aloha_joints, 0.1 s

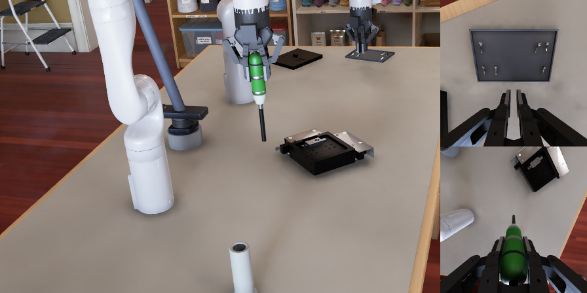R joints -7 -3 -22 106 -1 77 84, 329 -251 328, 0 0 -100, 99 14 0, 31. L joints -34 42 23 98 -22 44 -5, 383 691 58, 0 0 -100, 96 -29 0, 10. Camera 810 -1582 851, -36 82 -44, 93 35 -12
[-0.589, 0.741, 0.399, 1.715, -0.387, 0.767, -0.095, 0.12, -0.117, -0.054, -0.376, 1.842, -0.017, 1.351, 1.461, 0.36]

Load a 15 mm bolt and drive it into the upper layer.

[-0.590, 0.752, 0.402, 1.658, -0.363, 0.835, -0.089, 0.12, -0.117, -0.054, -0.376, 1.840, -0.018, 1.353, 1.461, 0.00]
